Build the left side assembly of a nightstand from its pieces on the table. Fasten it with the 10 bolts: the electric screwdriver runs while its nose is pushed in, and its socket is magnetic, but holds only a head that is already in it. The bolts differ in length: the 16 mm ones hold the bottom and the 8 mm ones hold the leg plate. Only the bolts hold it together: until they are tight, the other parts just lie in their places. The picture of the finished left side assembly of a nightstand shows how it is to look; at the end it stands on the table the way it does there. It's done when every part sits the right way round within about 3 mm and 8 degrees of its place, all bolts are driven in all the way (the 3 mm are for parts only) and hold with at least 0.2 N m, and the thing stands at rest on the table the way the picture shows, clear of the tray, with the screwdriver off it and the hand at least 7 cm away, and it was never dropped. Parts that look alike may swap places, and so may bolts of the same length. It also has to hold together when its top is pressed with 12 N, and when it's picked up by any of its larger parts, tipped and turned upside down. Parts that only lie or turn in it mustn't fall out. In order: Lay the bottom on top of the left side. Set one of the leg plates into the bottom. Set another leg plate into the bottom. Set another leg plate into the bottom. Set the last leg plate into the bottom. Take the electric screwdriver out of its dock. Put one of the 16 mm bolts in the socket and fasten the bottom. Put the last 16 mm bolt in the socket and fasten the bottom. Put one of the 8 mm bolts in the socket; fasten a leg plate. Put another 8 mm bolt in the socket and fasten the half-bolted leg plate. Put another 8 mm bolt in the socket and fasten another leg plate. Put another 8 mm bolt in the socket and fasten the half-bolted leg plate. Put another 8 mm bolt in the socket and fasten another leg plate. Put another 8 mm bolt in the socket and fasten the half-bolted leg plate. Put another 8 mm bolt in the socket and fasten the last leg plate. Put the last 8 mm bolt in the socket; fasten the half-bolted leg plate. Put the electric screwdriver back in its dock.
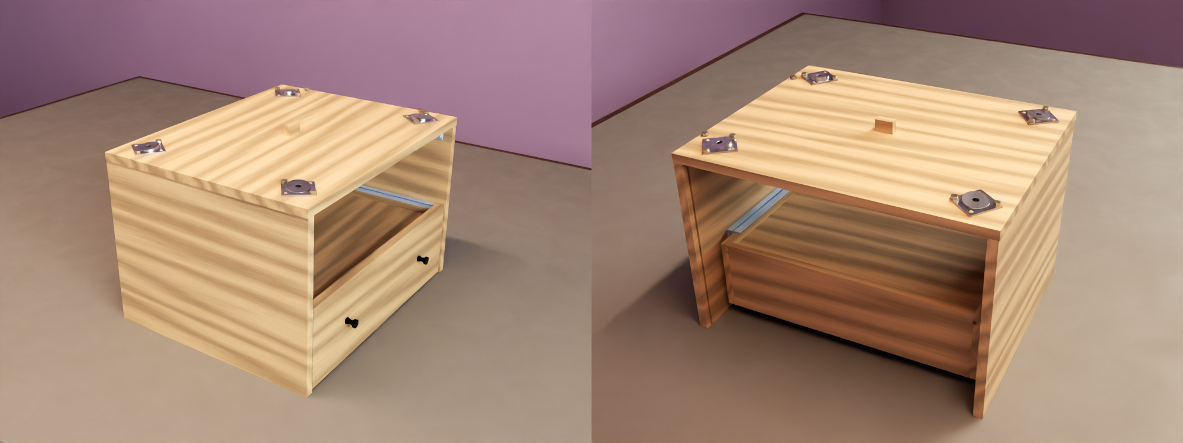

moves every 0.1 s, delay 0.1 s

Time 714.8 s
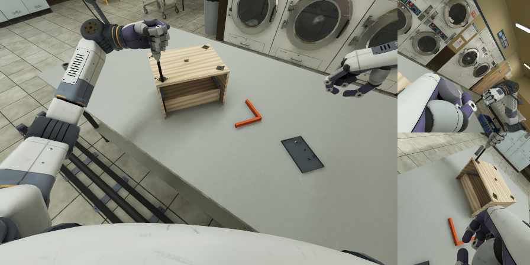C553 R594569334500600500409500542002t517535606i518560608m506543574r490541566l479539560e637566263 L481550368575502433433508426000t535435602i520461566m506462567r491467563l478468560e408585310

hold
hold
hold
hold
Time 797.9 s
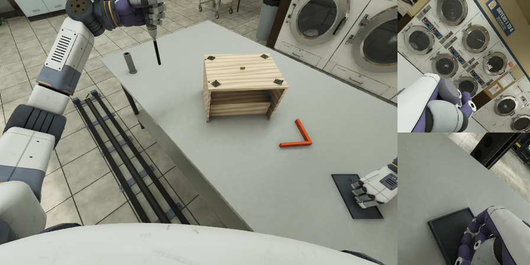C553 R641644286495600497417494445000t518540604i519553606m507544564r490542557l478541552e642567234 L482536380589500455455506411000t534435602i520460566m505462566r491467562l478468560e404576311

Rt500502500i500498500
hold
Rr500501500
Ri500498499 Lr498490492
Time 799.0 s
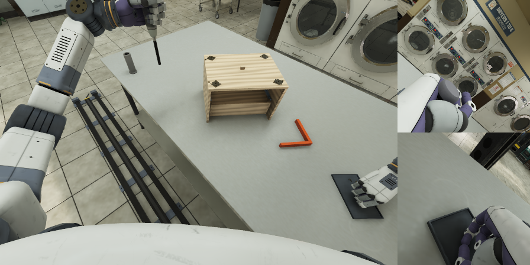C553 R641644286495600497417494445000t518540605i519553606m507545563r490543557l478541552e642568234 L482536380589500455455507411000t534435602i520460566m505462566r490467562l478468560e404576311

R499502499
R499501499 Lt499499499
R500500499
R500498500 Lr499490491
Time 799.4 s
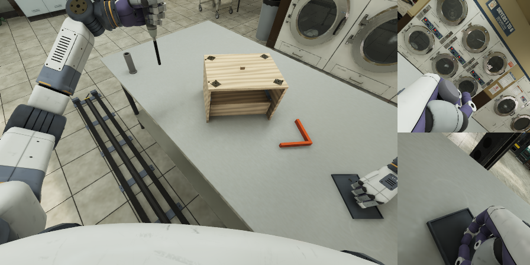C553 R641644286495600497417494445000t518540605i519553606m507545563r490543557l478541552e642568233 L482536380589500455455506411000t534435602i520460566m506462567r490467562l478468560e404576311

R500496500 Lm500493489
R500494500i500497498 Lt500498499
R500492499i501497498
R500491500 Lm499493490
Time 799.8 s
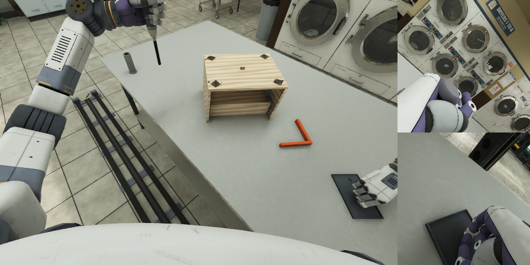C553 R641642286494600496417493445000t518540605i519553607m507545563r490543557l478541552e642567233 L482536380589500455455506411000t534435602i520460566m506462566r491467562l478468560e404576311

R500492500t500502500
R500494500
R500496500
R500497500i500496498
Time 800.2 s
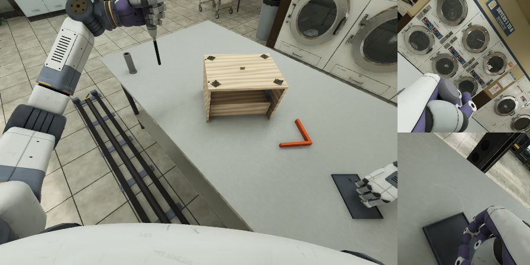C553 R641639286495600497417494445000t518540606i520553607m507545563r490543557l478541552e643565233 L482536380589500455455506411000t535435602i520460566m505462566r491467562l478468560e404576311

Rt500503499
hold
Rt500504498i500499500
Ri500498500 Lt499497499
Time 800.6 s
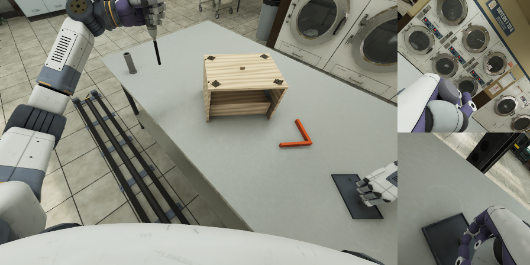C553 R641639286494600497417493445000t517540606i519552606m507545563r490543557l478541552e643564232 L482536380589500455455506411000t535435602i520460566m505462566r491467562l478468560e404576311

hold
hold
Rt501504498
Lt499497498
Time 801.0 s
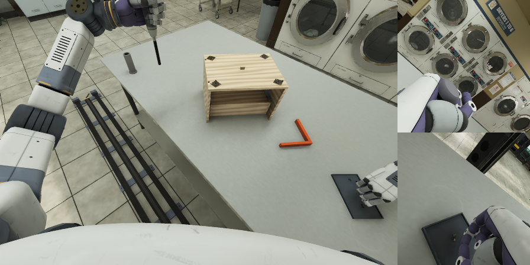C553 R641639286494600496417493445000t517541606i519552607m507545563r490543557l478541552e643564232 L482536380589500455455506411000t534435602i520460566m505462567r491467562l478468560e404576311

Lm500492490
Ll500492490
hold
hold
Lt499497497r499490492
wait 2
Li501493491
hold
Ll500492489
Rt500502499i500499499m500500502r500499501l500500501 Lt500498499
Rt500498500i499502500m500499506r500498504l500500503
Rt500496501i499505501m500499509r500498507l501498506
Rm500499504r500499505l501498506
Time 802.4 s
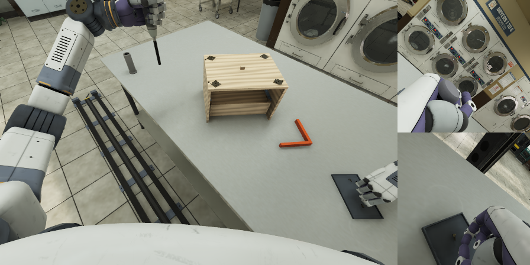C553 R641639286494600496417493445000t517540606i519554607m507544567r490541559l478541554e643564232 L482536380589500455455506411000t535434601i520460566m505462567r491467563l478468560e404576311

Rt500497500m500500502 Lm501493489
Rt500496500i499503500m500500502r500500502 Li501493490
R500497499m500499503r500500502l500500501 Lt499498499
R501494499i500502500m499500502r500500502 Lm500493489
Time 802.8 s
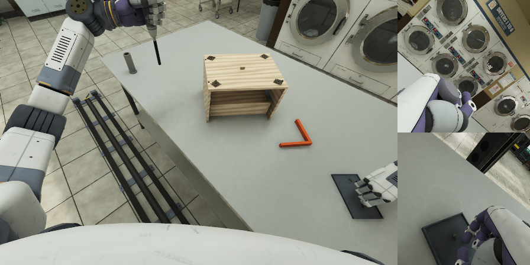C553 R641639286494600496417493445000t517536606i518558608m507544572r490541564l479539559e643564232 L482536380589500455455506411000t535434602i520460566m506462566r491467563l478468560e404576311

R501492500m499500502
R500492500 Lr499490491
R499494500
hold
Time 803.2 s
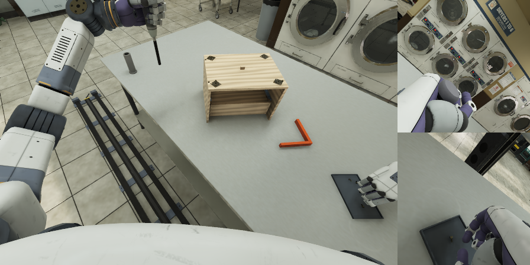C553 R641635286494600497417494445002t517534606i518560608m506543574r490541565l479539559e643562232 L482536380589500455455506411000t535435602i520460566m506462566r491467562l478468560e404576311

hold
hold
Lm499493489l501492489
Ll500492489
hold
hold
Ll501492489
hold
hold
Ll499490488
hold
hold
hold
hold
hold
Lm500493489
Li500493490
hold
hold
hold
hold
Li501493490
Lt499499499
hold
hold
hold
Ll500490488
hold
hold
Lt500498499m501492490
hold
hold
Lr498490492
Lm500493490
hold
hold
hold
Lm499493490
Lt499497498
Lr499490491
hold
hold
Ll499490488
hold
hold
hold
hold
Lm500493489
Lr499490492
hold
Lt499498499
hold
Ll500490488
hold
Li501493489
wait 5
Li501493490
Lm501492490r500490491
hold
hold
hold
hold
Lm500493490r499490491
hold
Lm499493490r498490492
hold
hold
hold
Ll499490488
hold
Lt500497498
hold
hold
Lr499490491
hold
hold
Lt499498498
hold
hold
Ll500490488
Lt499498499
hold
hold
hold
Lm500493489
Lt499498499
Li500493490
hold
hold
hold
Lr499490492
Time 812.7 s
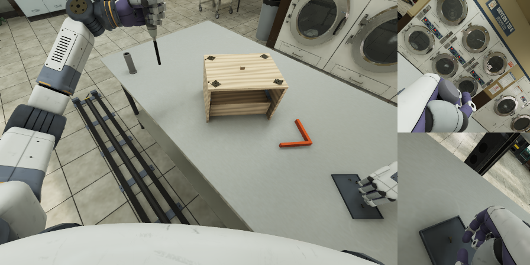C553 R641635286494600496417493445002t517534606i518560608m506543575r490541565l479539559e643561232 L482536380589500455455506411000t535435602i520460566m505462566r491467562l478468560e404576311

hold
Lt500498499
hold
hold
Li501493490
hold
hold
hold
hold
hold
hold
Li501493491
Lt499497499
Lm500492490
Ll499490488
hold
hold
Lt499497498
hold
hold
Li501493490
hold
Lt499497497
hold
Ll500490488
hold
hold
Lt499498499
hold
Lm500493489
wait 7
Lr499490491
hold
Lt499499499
hold
hold
Li500493490
hold
Lr498490491
Lt500498499
Ll499490488
Li501493490
R501501502
R503502507500501500500
R504506511
R504510512500501501500 Lr499490492
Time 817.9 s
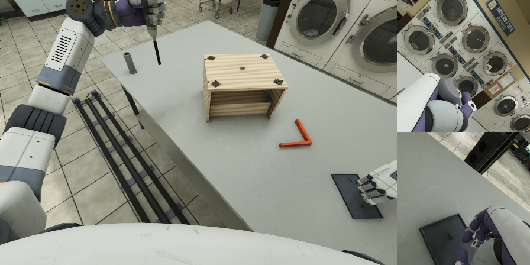C553 R641636288494600497416493446002t517534606i518560608m506543575r490541565l479539559e643564233 L482536380589500455455507411000t535435602i520460566m506462566r490467562l478469560e404576311

R504513510500501500500
R503513506
R501511502
R500509500500500500500 Ll500490488
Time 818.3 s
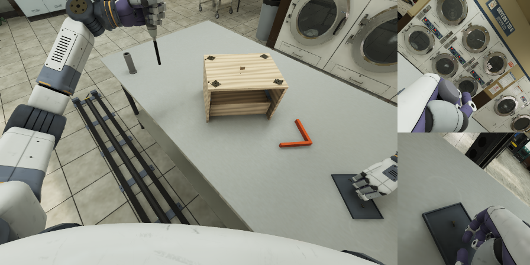C553 R643641291494600496416493447002t517534606i518560608m506543575r490541565l479539559e641572237 L482536380589500455455506411000t535435602i520460566m506462566r490467562l478469560e404576311

R500506499
hold
R500502500 Lr499490491
R500501500 Lt499497499
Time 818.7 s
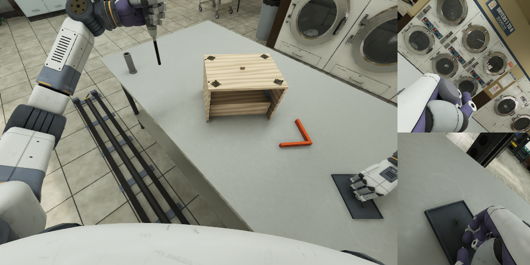C553 R643643291494600496416493447002t517535606i518560608m506543575r490541565l479539559e640574237 L482536380589500455455506411000t535435602i520460566m506462566r490467562l478468560e404576311

Li501493490
hold
hold
hold
Rt501499501
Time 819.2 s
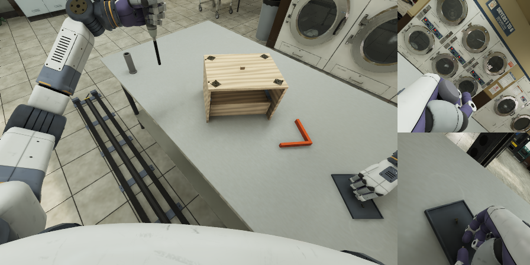C553 R643643291494600496416493447002t517535606i518560608m506543575r490541565l479539559e640574237 L482536380589500455455506411000t535435602i520460566m506462566r491467562l478468560e404576311

hold
hold
Lt499497498
Rt500499501
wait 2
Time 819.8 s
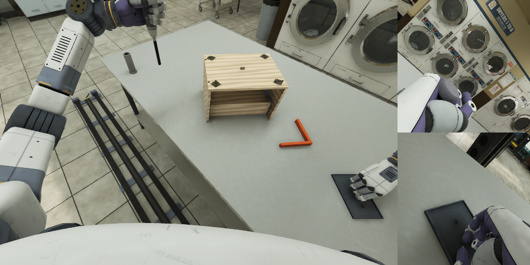C553 R643643291494600496416493447002t518534606i518560608m506543575r490541565l479539559e640574237 L482536380589500455455506411000t535435602i520460566m506462566r491467562l478468560e404576311

hold
hold
Lt499497497
hold
Lr500490492
Lm499492490
hold
Lr499490492
Rt499500501 Lt500498499
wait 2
